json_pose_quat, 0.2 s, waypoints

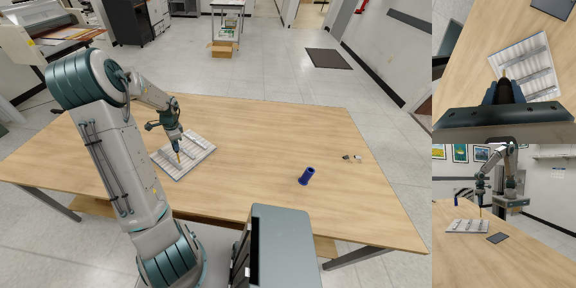R 223 -438 186, 2 2 -100, 63 -78 0, 29. Base. Head -80 47. Camera -63 71 785, 12 -67 -73, -98 -17 0
{"arm": {"position": [0.223, -0.438, 0.186], "rotation": [0.006, -0.943, -0.334, -0.013], "gripper": 0.029}, "base": [0.000, 0.000, 0.000], "head": [-1.395, 0.816]}

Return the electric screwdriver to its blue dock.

{"arm": {"position": [0.221, -0.440, 0.188], "rotation": [0.006, -0.943, -0.334, -0.012], "gripper": 0.000}}
